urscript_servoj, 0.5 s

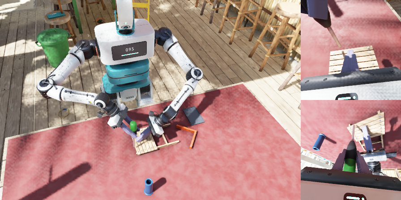R joints 74 50 -81 110 76 -51 6, 523 -80 183, 37 53 -77, -82 57 0, 35. L joints 57 26 -82 81 97 -44 127, 477 -54 40, 1 -72 -69, -100 0 -1, 0. Torso joints 373. Base. Camera 1231 -249 1186, -66 23 -72, 32 95 1
servoj([1.2884, 0.8641, -1.4064, 1.9156, 1.3183, -0.8878, 0.0964]) # right
rq_move(185) # right
servoj([1.0019, 0.4620, -1.4274, 1.4136, 1.7017, -0.7698, 2.2191]) # left
rq_move(255) # left
set_torso([0.373])
set_base([0.000, 0.000, 0.0000])

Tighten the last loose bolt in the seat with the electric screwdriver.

servoj([1.2693, 0.9943, -1.4353, 2.2569, 1.1346, -0.9177, 0.3692]) # right
rq_move(255) # right
servoj([1.0011, 0.4564, -1.4384, 1.4013, 1.6941, -0.7791, 2.2239]) # left
rq_move(254) # left
set_torso([0.370])
set_base([0.000, 0.000, 0.0001])
